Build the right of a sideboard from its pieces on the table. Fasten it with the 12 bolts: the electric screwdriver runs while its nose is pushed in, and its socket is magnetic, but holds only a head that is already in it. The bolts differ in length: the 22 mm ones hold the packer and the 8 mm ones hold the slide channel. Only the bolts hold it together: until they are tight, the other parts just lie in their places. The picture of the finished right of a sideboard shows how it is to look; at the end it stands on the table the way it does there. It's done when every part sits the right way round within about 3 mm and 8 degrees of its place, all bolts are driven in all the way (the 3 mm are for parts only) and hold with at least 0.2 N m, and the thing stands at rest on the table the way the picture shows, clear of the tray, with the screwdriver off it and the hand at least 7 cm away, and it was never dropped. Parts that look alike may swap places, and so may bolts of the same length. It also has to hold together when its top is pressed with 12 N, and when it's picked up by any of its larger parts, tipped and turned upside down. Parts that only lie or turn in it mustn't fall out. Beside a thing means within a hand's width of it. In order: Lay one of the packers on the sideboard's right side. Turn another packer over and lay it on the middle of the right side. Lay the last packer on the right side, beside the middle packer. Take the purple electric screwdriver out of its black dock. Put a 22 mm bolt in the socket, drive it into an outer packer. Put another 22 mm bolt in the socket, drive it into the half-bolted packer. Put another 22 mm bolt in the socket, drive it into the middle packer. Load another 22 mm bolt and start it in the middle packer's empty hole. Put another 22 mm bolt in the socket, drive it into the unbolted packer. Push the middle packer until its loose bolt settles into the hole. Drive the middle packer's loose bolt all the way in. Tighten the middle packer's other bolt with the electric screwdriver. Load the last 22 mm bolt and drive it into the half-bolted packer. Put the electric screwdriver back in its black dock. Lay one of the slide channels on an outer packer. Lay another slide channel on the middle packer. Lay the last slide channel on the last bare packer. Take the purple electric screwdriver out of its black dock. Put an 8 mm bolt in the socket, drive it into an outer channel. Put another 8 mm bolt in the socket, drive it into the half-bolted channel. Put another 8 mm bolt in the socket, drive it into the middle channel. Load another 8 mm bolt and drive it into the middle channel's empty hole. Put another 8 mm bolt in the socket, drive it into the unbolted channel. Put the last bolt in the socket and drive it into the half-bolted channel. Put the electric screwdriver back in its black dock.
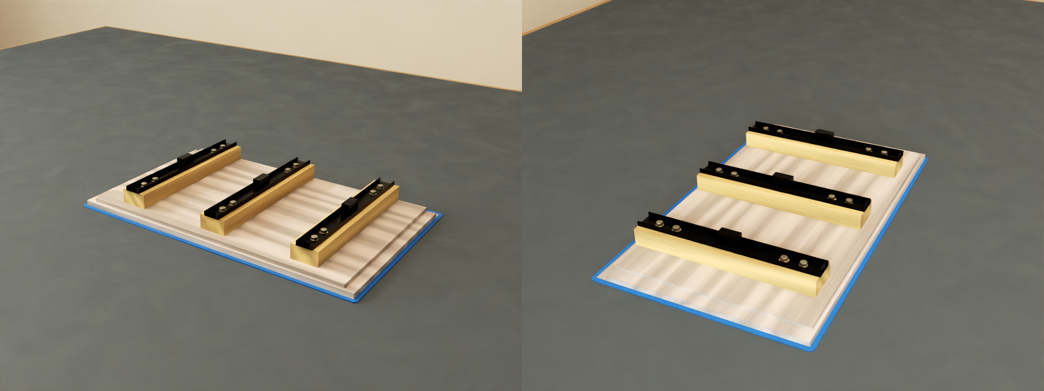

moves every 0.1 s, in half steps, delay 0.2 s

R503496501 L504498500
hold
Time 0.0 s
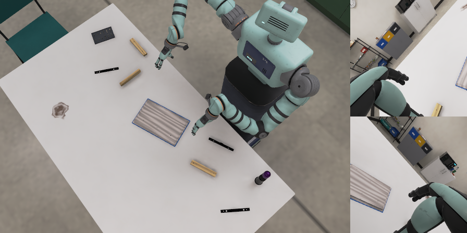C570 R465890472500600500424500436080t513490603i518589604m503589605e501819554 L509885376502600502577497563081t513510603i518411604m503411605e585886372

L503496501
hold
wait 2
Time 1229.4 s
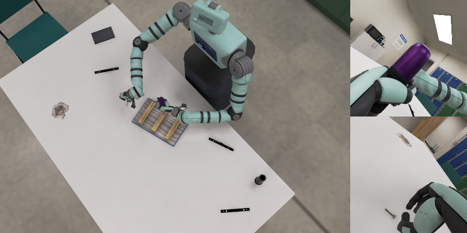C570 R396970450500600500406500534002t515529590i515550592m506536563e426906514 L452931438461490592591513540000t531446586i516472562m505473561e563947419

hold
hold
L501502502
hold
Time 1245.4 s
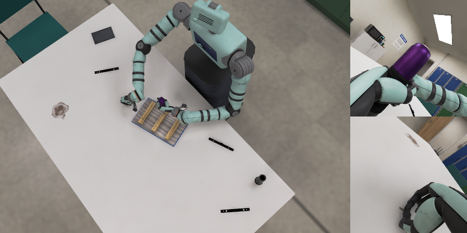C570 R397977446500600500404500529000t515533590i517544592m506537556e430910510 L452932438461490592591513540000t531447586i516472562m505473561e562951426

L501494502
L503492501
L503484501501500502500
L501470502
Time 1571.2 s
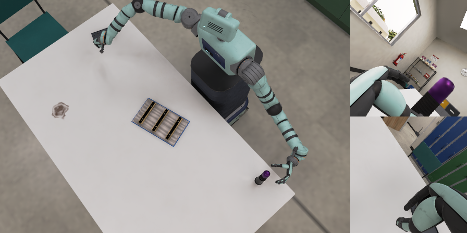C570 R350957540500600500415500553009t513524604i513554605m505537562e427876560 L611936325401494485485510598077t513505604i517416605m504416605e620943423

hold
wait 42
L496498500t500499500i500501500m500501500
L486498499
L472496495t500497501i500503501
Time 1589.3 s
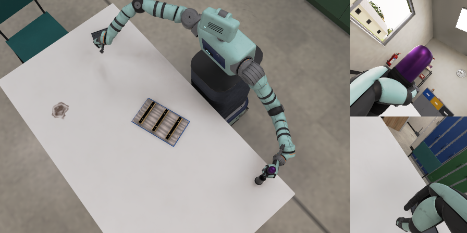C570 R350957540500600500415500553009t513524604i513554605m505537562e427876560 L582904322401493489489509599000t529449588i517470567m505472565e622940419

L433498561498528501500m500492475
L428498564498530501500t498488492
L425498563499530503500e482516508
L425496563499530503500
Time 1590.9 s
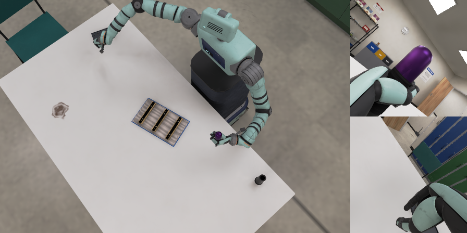C570 R350957540500600500415500553009t513524604i513554605m505537562e427876560 L521905376425487565563514576000t529449588i516470567m505473564e606949422

L501496502
hold
hold
hold
hold
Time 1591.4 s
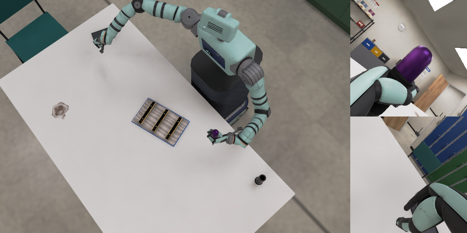C570 R350957540500600500415500553009t513524604i513554605m505537562e427876560 L519905377426487566565514575000t529449588i516470567m505473564e605949421

R503484501
R501450502
R500430504
R502454503
hold
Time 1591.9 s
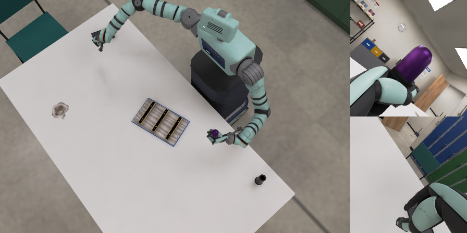C570 R350948540500600500415500553009t513524604i513554605m505537562e429872563 L519905377426487566565514575000t529449588i516470567m505473564e605949421

L501498502t499489494
hold
Lt499489493
B500498500
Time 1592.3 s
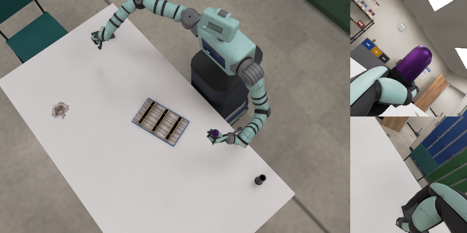C570 R350947540500600500415500553009t513524604i513554605m505537562e429871563 L519905377426487566565514575000t530449588i516470567m505474564e605950421

B500491500
B500481500
R497502506 B500471500
B500461500
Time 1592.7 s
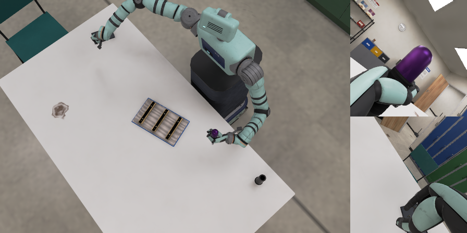C570 R348946542500600500415500553009t513524604i513554605m505537562e426871566 L518905379426487566565514575000t530449588i516470567m505474564e603950424

B500453500
B500446500
Li501493475 B500441500
B500437500
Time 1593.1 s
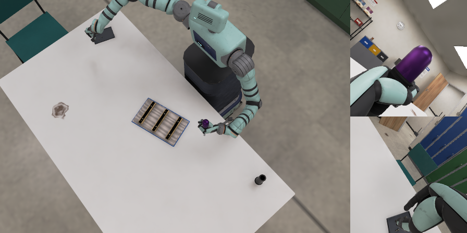C570 R336947556500600500415500553009t513524604i513554605m505537562e417872577 L506905393426487566565514575000t530449588i516470567m505474564e593950435

B500435500
B500435500
B500436500
Li500493475 B500440500
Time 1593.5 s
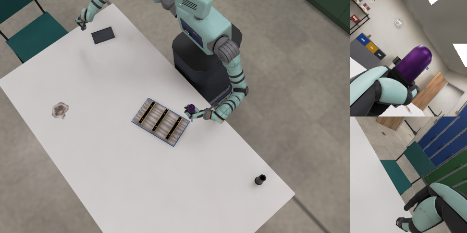C570 R315947581500600500415500553009t513524604i513554605m505537562e395871604 L485905418426487566565514575000t530449588i517471567m505474564e571950462

B500445500
B500451500
B500459500
B500469500
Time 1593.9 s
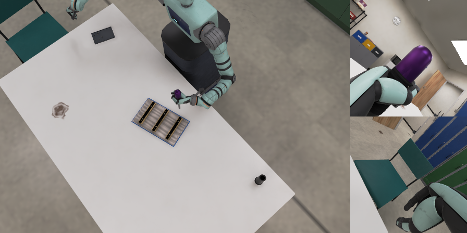C570 R299947600500600500415501553009t513524604i513554605m505537562e378871623 L469905437426487566565514575000t530449588i517471567m505474564e555950481

B500479500
B500490500
hold
hold
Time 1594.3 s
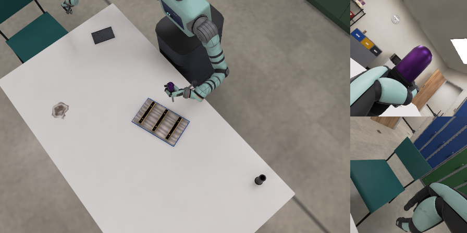C570 R292947608500600499415501553009t513524604i513554605m505537562e372871630 L462905445426488566565514575000t530449588i517471567m505474564e548950488

hold
hold
Lm500491477
hold
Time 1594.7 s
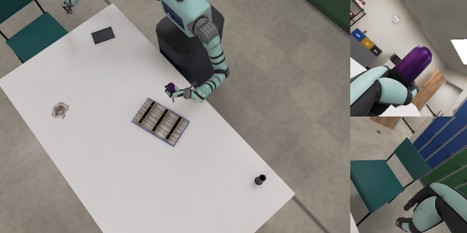C570 R293947607500600500415500553009t513524604i513554605m505537562e372871630 L463905444426487566565514575000t530449588i517471567m505474564e548950488

hold
hold
hold
hold
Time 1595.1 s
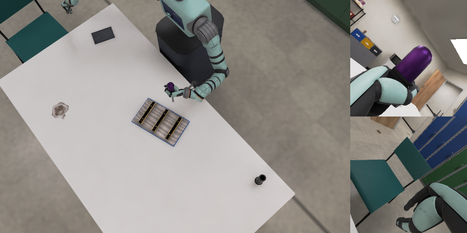C570 R293947607500600500415500553009t513524604i513554605m505537562e372871630 L463905444426487566565514575000t530449588i517471567m505474564e548950488

hold
R503506501e499518503 L501502502e512498493
R503522501e497546511 L500520500e532500484
R501538502502500499500e497568515 L500538500501500497500e538512478
R500546500e495576516 L500544500e532526480
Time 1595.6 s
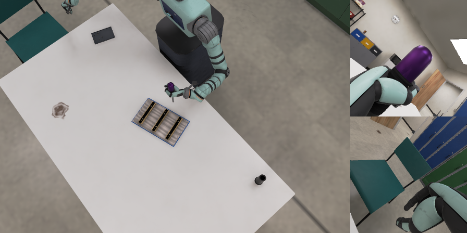C570 R293949607500600500415500553009t513524604i513554605m505537562e372876631 L463906444426487566565514575000t530449588i517471567m505474564e552949487

R500544500e496574518 L500542500e524532482
R501534502e499562519 L503534501e519532485
R502518503498500501500e502546515 L506520503498500501500i500493475e514522488
R504498502e502530512 L506500506e509506492
